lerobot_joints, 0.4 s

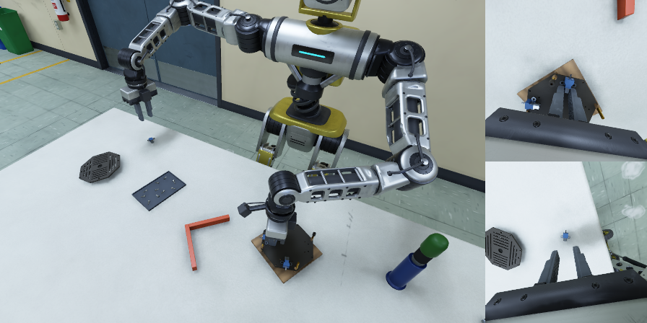R joints 65 102 -84 104 -89 71 103, 283 -529 124, 0 -1 -100, -98 19 0, 27. L joints 61 21 -77 81 -117 87 -15, 471 81 36, 0 0 -100, -95 -30 0, 11. Torso joints 412. Base. Camera 842 157 658, -66 -32 -68, -47 88 4
{"right_j1.pos": 65.2, "right_j2.pos": 102.5, "right_j3.pos": -84.0, "right_j4.pos": 104.3, "right_j5.pos": -89.5, "right_j6.pos": 70.9, "right_j7.pos": 103.3, "right_grip.pos": 25, "left_j1.pos": 60.7, "left_j2.pos": 21.2, "left_j3.pos": -77.4, "left_j4.pos": 80.6, "left_j5.pos": -116.9, "left_j6.pos": 86.9, "left_j7.pos": -15.3, "left_grip.pos": 10, "t1.pos": 411.8, "forward.pos": 0.0, "left.pos": 0.0, "turn_left.pos": 0.0}

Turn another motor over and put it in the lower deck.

{"right_j1.pos": 65.2, "right_j2.pos": 102.5, "right_j3.pos": -84.0, "right_j4.pos": 104.3, "right_j5.pos": -89.5, "right_j6.pos": 70.9, "right_j7.pos": 103.3, "right_grip.pos": 25, "left_j1.pos": 60.8, "left_j2.pos": 21.2, "left_j3.pos": -77.3, "left_j4.pos": 80.7, "left_j5.pos": -116.8, "left_j6.pos": 87.0, "left_j7.pos": -15.3, "left_grip.pos": 23, "t1.pos": 411.9, "forward.pos": -0.3, "left.pos": 0.0, "turn_left.pos": 0.0}
